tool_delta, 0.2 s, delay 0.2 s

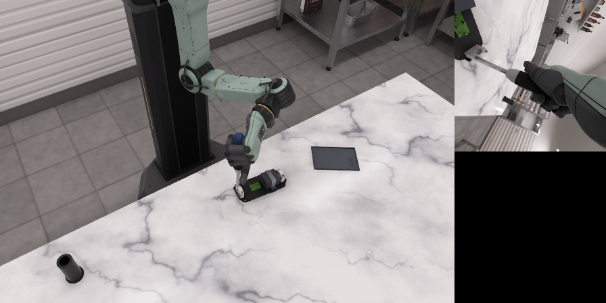R -27 821 666, -93 32 -19, 21 3 -98, 0, tips 80 114 95, 28 38 83, 6 37 70, -16 38 60. Camera 996, 0 76 65, 100 0 0

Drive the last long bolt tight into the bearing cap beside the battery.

R498499499500501500500t499500501i500500495m500503500r500503498
